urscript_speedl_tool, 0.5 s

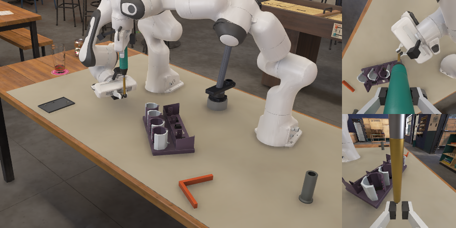R -187 769 1644, 57 21 -79, -81 0 -59, 9. L -181 565 1636, 0 100 1, 7 -1 100, 36. Camera 888, 2 46 89, 100 -4 0

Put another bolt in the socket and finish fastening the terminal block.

speedl(in_tool([-0.001, 0.000, -0.017, 0.00, -0.04, 0.00]), a=5) # right
rq_move(229) # right
speedl(in_tool([0.000, 0.000, 0.000, 0.00, 0.00, 0.00]), a=5) # left
rq_move(171) # left
